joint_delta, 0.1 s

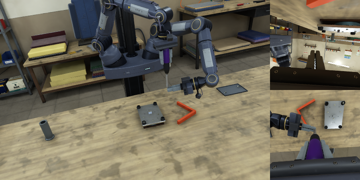R joints -41 50 -7 67 -11 75 40, 490 83 284, 0 1 -100, 0 -100 -1, 32. L joints 20 71 8 67 36 87 43, 495 93 117, -34 -92 -19, 94 -34 -1, 3. Torso joints 534. Base. Camera 1398 -246 688, -85 14 -50, 23 97 -12

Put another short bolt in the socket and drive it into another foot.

R500502498509498488502468 L501500502500503505500498 B500500500
